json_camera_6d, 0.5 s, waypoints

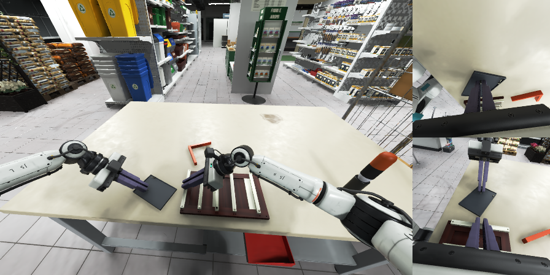R -80 184 546, -75 49 45, 6 -62 79, 9. L -251 200 555, 65 59 48, -2 -61 79, 6. Base. Head 4 38. Camera 519, 0 -79 -61
{"right": {"position": [-0.080, 0.184, 0.546], "rotation": [-0.663, -0.614, -0.427, 0.064, -0.616, 0.785], "gripper": 0.009}, "left": {"position": [-0.251, 0.200, 0.555], "rotation": [-0.761, 0.519, 0.389, -0.015, -0.614, 0.789], "gripper": 0.006}, "base": [0.000, 0.000, 0.000], "head": [0.069, 0.662]}

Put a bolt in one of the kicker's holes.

{"right": {"position": [-0.079, 0.186, 0.547], "rotation": [-0.669, -0.616, -0.415, 0.070, -0.608, 0.791], "gripper": 0.009}, "left": {"position": [-0.246, 0.179, 0.533], "rotation": [-0.769, 0.444, 0.460, 0.066, -0.661, 0.747], "gripper": 0.000}, "base": [0.000, 0.000, 0.000], "head": [0.070, 0.662]}
